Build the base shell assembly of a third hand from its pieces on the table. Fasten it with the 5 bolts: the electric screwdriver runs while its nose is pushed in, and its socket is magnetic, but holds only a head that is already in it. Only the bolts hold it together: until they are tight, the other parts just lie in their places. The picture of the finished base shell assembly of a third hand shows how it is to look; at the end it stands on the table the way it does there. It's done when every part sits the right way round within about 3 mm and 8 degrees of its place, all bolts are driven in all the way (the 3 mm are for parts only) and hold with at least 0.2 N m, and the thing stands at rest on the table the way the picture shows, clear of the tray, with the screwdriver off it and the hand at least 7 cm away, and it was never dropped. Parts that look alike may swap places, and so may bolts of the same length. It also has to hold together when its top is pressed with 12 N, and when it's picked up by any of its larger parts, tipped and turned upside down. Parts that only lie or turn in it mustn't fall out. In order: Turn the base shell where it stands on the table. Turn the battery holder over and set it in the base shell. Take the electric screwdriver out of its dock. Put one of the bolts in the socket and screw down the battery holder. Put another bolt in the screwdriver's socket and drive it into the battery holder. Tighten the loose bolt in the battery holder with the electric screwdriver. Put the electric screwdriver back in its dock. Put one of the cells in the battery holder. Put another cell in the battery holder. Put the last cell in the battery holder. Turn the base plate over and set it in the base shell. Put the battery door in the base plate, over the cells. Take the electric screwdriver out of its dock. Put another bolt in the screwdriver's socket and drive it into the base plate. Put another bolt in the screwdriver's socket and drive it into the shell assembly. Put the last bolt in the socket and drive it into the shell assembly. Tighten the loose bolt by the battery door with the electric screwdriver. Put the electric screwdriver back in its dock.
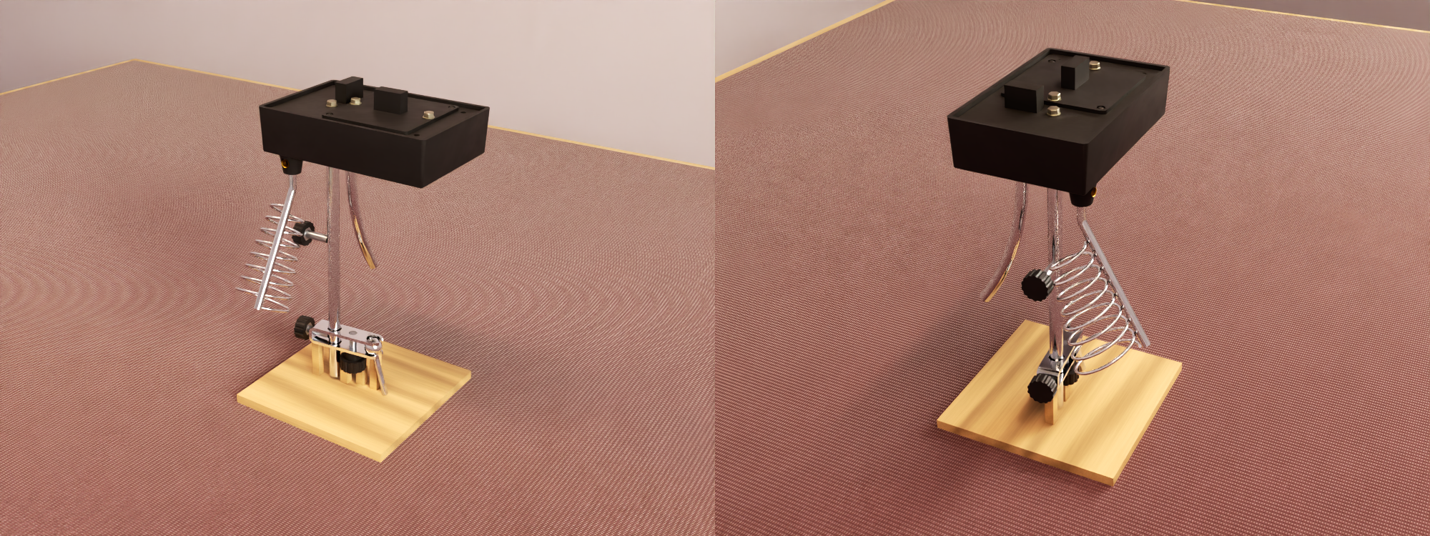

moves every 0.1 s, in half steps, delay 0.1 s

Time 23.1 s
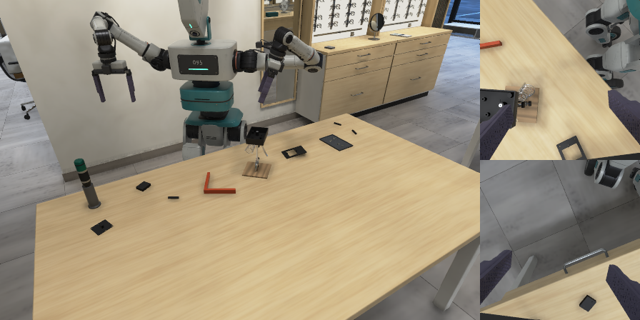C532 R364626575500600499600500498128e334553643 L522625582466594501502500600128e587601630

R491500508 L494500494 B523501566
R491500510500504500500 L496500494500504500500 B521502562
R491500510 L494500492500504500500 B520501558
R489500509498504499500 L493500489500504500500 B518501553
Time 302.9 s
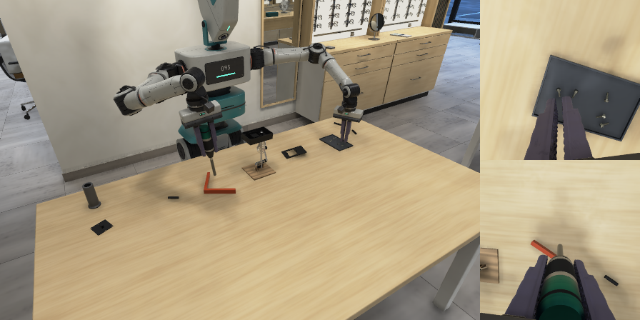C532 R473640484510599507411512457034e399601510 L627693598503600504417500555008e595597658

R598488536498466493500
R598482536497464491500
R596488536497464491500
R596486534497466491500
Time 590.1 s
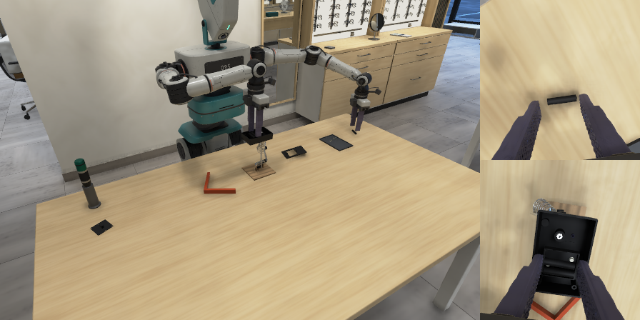C532 R514650540497600497549499413046e445593513 L653693633500600500514500401053e593603673

R466474482502500494500 L499498497
R443488469504500493500
R426506455508500490500
R418516448508500488500
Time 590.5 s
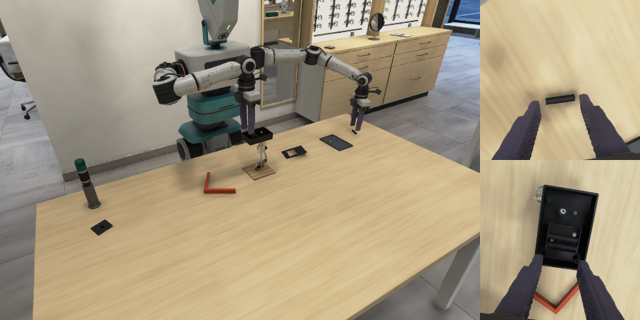C532 R504646535502600499549498413046e435592510 L653693633500600500514500401053e593603672

R415518445508500488500
R416516447508500490500
R418512448508500490500
R417508445506500487500e381510528
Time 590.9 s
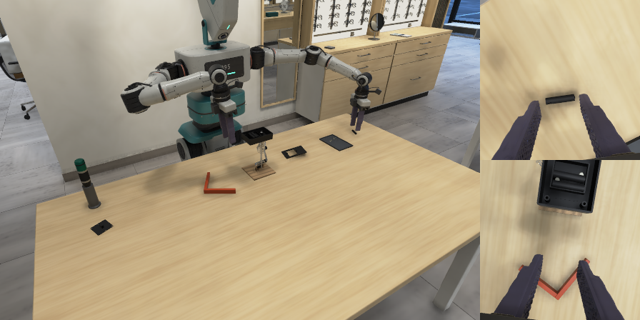C532 R484650521513599506549499413046e400600510 L653693633500600500514500401053e593603672

R414508442506500489500
R413508444508500490500
R414510447508500488500
R418514448508500488500
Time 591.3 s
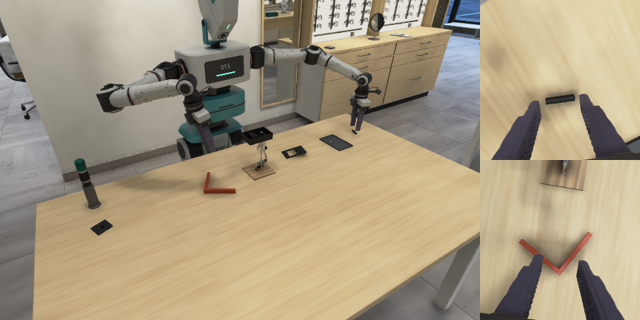C532 R467651511521597511549499413046e381601517 L653693633500600500514500401053e593603672

R422520449506500489500
R435520455504500493500
R451514469504500495500
R474508483
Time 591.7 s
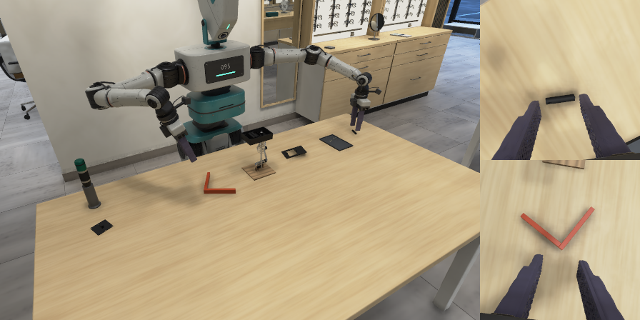C532 R450655500529594515549499413046e365601528 L653693633500600500514500401053e593603672

R490502492500500500500
R498500499
hold
hold
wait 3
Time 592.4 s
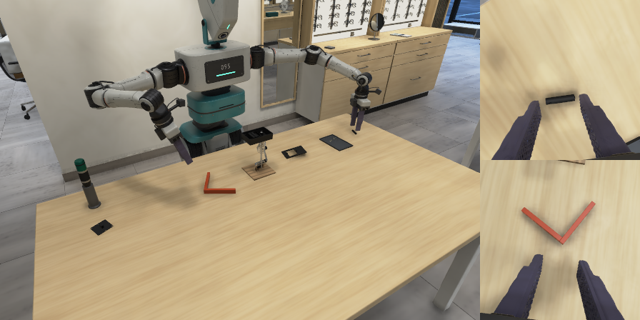C532 R448656499529594515549499413046e364601529 L653693633500600500514500401053e593603672

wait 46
L498506499500500500460
L494518498498500499460
L492522498498500499460
L498512499501500498460
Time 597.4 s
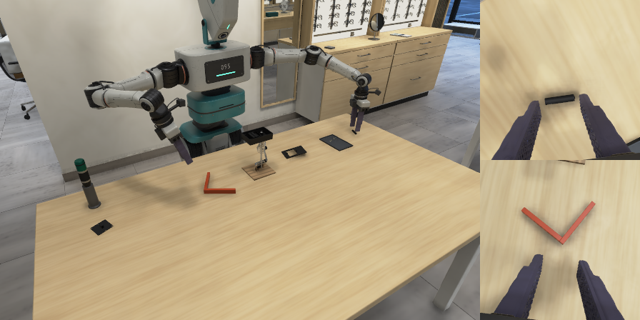C532 R448656499529594515549499413046e364601529 L652695632500600499514500401051e593603672

L500502500501500498471
L500500500500500500500
L500500500
hold
